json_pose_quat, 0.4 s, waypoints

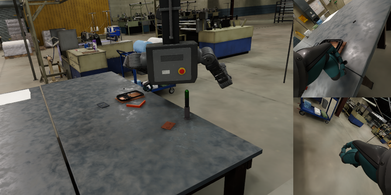R 647 -493 65, 8 -2 -100, 98 -20 8, 0, tips 33 78 94, 28 110 122, 6 40 64, -10 38 59. L 570 219 23, 1 5 -100, -6 -100 -5, 1, tips 18 -35 107, 19 -57 108, 7 -45 65, -10 -42 58. Base. Camera -1515 79 772, 93 7 -36, 5 -100 -8
{"right": {"position": [0.647, -0.493, 0.065], "rotation": [0.032, 0.773, 0.633, 0.027], "gripper": 0.000, "thumb": [0.033, 0.078, 0.094], "index": [0.028, 0.110, 0.122], "middle": [0.006, 0.040, 0.064], "ring": [-0.010, 0.038, 0.059]}, "left": {"position": [0.570, 0.219, 0.023], "rotation": [0.024, -0.999, 0.028, -0.004], "gripper": 0.001, "thumb": [0.018, -0.035, 0.107], "index": [0.019, -0.057, 0.108], "middle": [0.007, -0.045, 0.065], "ring": [-0.010, -0.042, 0.058]}, "base": [0.000, 0.000, 0.000]}

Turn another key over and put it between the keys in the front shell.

{"left": {"position": [0.548, 0.253, 0.053], "rotation": [-0.001, -0.999, -0.012, 0.038], "gripper": 0.000, "thumb": [0.018, -0.039, 0.104], "index": [0.019, -0.053, 0.106]}}
